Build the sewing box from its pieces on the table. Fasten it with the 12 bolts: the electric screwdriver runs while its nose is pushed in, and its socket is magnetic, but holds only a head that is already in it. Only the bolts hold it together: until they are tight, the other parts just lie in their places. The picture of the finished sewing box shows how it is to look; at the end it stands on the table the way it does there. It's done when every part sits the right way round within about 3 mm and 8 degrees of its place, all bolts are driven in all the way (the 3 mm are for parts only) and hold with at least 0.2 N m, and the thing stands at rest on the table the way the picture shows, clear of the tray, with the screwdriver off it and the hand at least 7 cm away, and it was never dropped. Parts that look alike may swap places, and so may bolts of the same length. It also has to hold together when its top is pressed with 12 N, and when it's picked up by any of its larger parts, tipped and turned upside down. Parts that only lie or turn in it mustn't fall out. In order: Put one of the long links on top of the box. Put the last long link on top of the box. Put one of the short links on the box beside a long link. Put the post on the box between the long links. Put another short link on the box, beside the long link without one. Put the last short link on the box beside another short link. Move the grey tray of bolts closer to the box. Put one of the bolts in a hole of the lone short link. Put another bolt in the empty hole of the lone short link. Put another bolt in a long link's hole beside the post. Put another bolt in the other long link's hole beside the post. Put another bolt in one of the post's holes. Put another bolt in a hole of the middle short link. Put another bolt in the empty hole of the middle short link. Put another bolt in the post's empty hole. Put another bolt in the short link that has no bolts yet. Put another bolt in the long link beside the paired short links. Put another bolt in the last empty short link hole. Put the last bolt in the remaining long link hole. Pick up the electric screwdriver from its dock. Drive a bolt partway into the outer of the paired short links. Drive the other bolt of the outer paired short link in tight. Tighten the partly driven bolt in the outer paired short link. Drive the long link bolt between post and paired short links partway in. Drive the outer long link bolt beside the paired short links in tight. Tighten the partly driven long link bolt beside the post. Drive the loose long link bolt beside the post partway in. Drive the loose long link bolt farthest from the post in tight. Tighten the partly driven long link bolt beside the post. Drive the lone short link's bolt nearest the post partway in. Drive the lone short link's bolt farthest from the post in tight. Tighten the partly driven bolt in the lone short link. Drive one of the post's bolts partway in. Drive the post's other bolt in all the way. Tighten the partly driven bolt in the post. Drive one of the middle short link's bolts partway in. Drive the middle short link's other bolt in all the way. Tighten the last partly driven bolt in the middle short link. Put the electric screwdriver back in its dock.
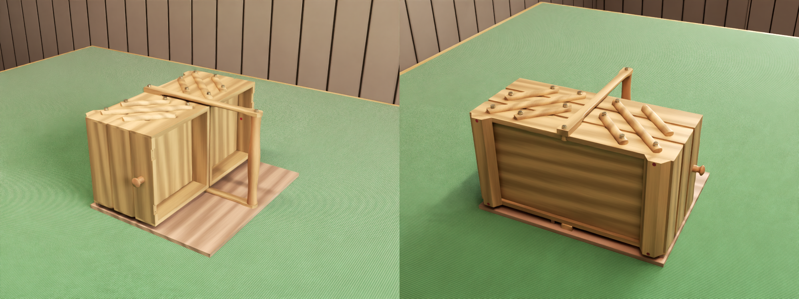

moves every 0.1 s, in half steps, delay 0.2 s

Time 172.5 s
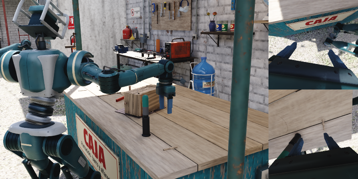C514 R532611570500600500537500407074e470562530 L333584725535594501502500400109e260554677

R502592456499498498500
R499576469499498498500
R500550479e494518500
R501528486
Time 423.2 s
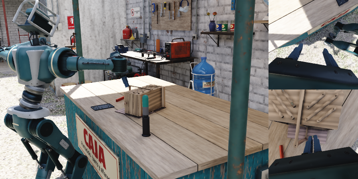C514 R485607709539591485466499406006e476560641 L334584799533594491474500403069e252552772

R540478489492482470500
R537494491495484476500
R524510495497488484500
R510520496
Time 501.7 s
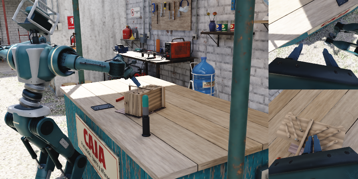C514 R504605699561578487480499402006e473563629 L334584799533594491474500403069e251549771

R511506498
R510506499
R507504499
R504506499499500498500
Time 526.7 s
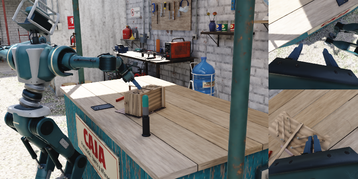C514 R505606683563578500501499400006e463552607 L334584799533594491474500403069e251550771

R510506502
R508506501
R507506499
R504506499
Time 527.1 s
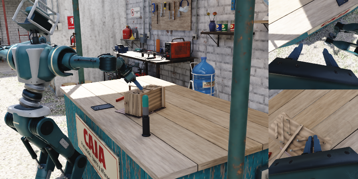C514 R507607683563578500501499400006e464553608 L334584799533594491474500403069e251550771

R500508500
R499508498
R499508498
R500500500
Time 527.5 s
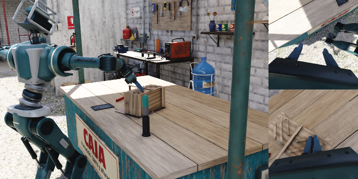C514 R507608683563577500501500400006e464553608 L334584799533594491474500403069e251550771

hold
hold
hold
hold
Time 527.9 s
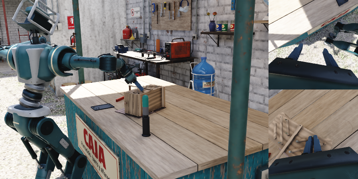C514 R507608683563578500501499400006e464553608 L334584798533594491474500403069e251550771

hold
hold
hold
hold
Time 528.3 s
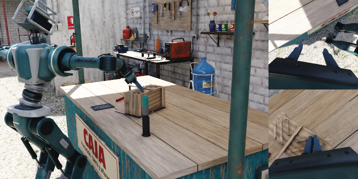C514 R507608683563578500501499400006e464553608 L334584799533594491474500403069e251550771

hold
hold
hold
hold
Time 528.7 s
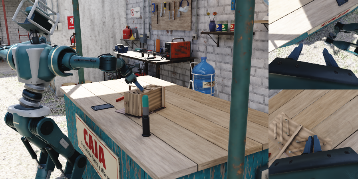C514 R507608683563578500501499400006e464553608 L334584799533594491474500403069e251550771

hold
hold
R499498498
hold
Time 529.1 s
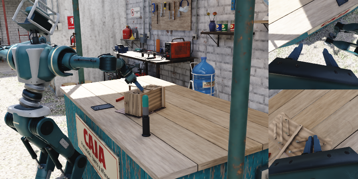C514 R507608683563578500501499400006e464553608 L334584799533594491474500403069e251550772

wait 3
R500502500
R500506500
R500508500
R499508498
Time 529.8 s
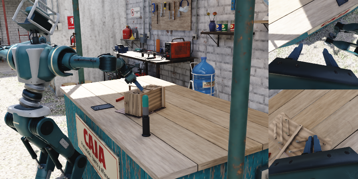C514 R507608683563578500501500400006e464553607 L334584799533594491474500403069e251550771

R500508500
R500508500
R500508500
hold
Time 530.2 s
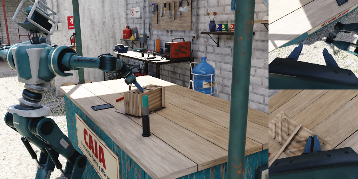C514 R507610683563578500501500400006e464553608 L334584799533594491474500403069e251550772

R500500500
hold
hold
hold
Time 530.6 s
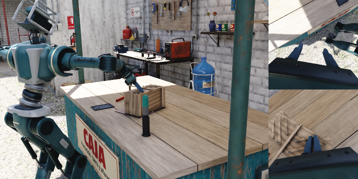C514 R507610683563578500501499400006e464553608 L334584799533594491474500403069e251550771

hold
hold
hold
hold
hold
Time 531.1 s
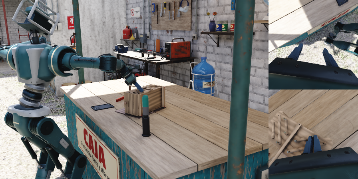C514 R507610683563578500501499400006e464553608 L334584799533594491474500403069e251550771

hold
hold
hold
hold
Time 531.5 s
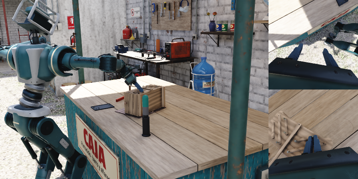C514 R507610683563578500501499400006e464553608 L334584799533594491474500403069e251550771

R500500500500500500515
R498500501500500500506
hold
hold
hold
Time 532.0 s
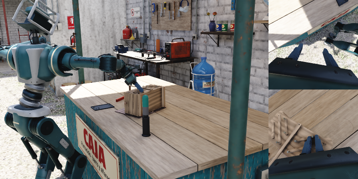C514 R507610683563578500501499400021e464553608 L334584799533594491474500403069e251550771

hold
hold
hold
hold
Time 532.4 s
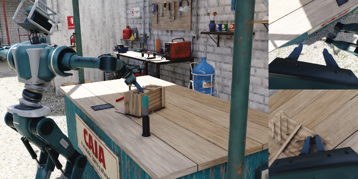C514 R507610683563578500501499400012e464553608 L334584799533594491474500403069e251550771

hold
hold
hold
hold
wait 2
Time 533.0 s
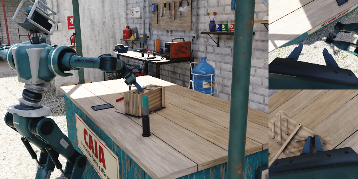C514 R507610683563578500501499400012e464553608 L334584799533594491474500403069e251550771

hold
hold
hold
hold
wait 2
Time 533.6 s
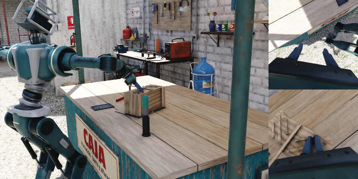C514 R507610683563578500501499400012e464553608 L334584799533594491474500403069e251550771

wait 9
R497494500
R494484500500498500500
R487472506500492503500
R477466520499482508500
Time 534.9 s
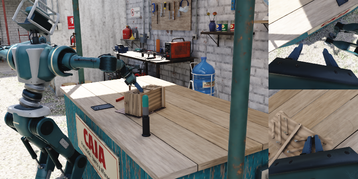C514 R506609683563578500501499400012e464553607 L335584799533594491474500403069e251550771

R470466529499474514500
R469474535496468517500
R469484535496466517500
R469488535495466518500
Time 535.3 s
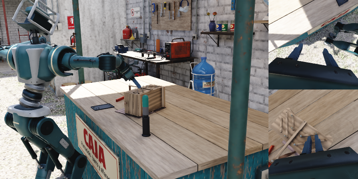C514 R501603687557582508515499401012e463552607 L334584799533594491474500403069e251550772

R469488535495466518500
R468488533493466517500
R468490533493466517500
R465490530492466515500
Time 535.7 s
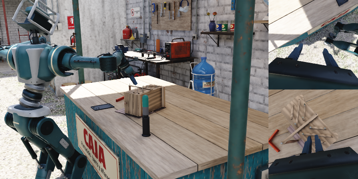C514 R495600694542589517539499408012e465553609 L334584798533594491474500403069e251550772

R461492531491466514500
R457492530489466515500
R454496527488466513500
R450498522488466513500
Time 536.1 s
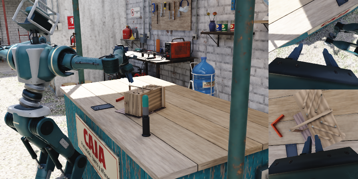C514 R487597700528594520561499421012e468557615 L334584798533594491474500403069e251550771

R446500520486466512500
R446502518486466512500
R446504518485466510500
R446502518485466510500
